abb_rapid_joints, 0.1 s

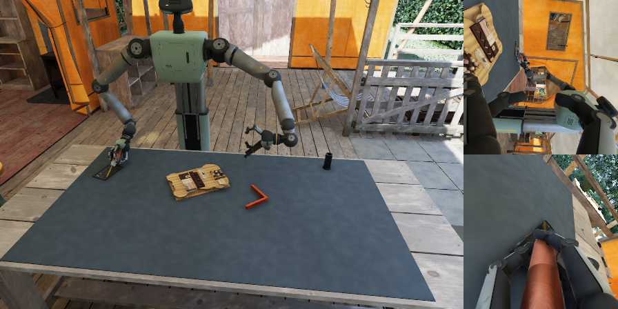R joints 15 56 -102 95 71 -28 102, 401 -357 49, 89 -10 -45, 26 -70 66, 27, tips 0 -18 144, 23 -2 146, 0 27 145, -23 0 145. L joints 48 65 -91 54 -2 102 -136, 449 408 270, -1 -100 0, 0 0 100, 43, tips 0 31 129, 23 -100 131, 0 -30 130, -23 -102 129. Torso joints 869. Base. Camera 1809 476 987, -85 -9 -52, -10 100 0
T_ROB_R: MoveAbsJ [14.5,56.1,-102.2,94.6,70.9,-28.2,102.2], vmax, fine, tool0;
T_ROB_R: g_MoveTo 27.0;
T_ROB_R: Set_thumb [0.0,-17.9,144.2];
T_ROB_R: Set_index [23.0,-1.8,146.3];
T_ROB_R: Set_middle [0.0,26.8,145.1];
T_ROB_R: Set_ring [-23.0,0.2,145.4];
T_ROB_L: MoveAbsJ [48.1,65.4,-91.4,53.9,-2.4,101.7,-135.5], vmax, fine, tool0;
T_ROB_L: g_MoveTo 43.5;
T_ROB_L: Set_thumb [0.0,31.2,128.8];
T_ROB_L: Set_index [23.0,-100.2,131.4];
T_ROB_L: Set_middle [0.0,-30.0,130.2];
T_ROB_L: Set_ring [-23.0,-102.4,129.1];
Set_torso [868.7];
Set_base [0.0,0.0,0.0];

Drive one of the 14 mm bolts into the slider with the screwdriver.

T_ROB_R: MoveAbsJ [15.0,55.9,-102.9,93.9,71.0,-28.1,93.1], vmax, fine, tool0;
T_ROB_R: g_MoveTo 12.6;
T_ROB_R: Set_thumb [0.0,7.1,132.2];
T_ROB_R: Set_index [23.0,-2.3,146.1];
T_ROB_R: Set_middle [0.0,-3.8,132.9];
T_ROB_R: Set_ring [-23.0,-2.9,143.6];
T_ROB_L: MoveAbsJ [48.1,65.4,-91.5,53.8,-2.4,101.8,-135.5], vmax, fine, tool0;
T_ROB_L: g_MoveTo 43.8;
T_ROB_L: Set_thumb [0.0,31.8,128.6];
T_ROB_L: Set_index [23.0,-103.3,128.3];
T_ROB_L: Set_middle [0.0,-29.7,130.1];
T_ROB_L: Set_ring [-23.0,-102.5,129.0];
Set_base [0.0,-0.2,0.0];
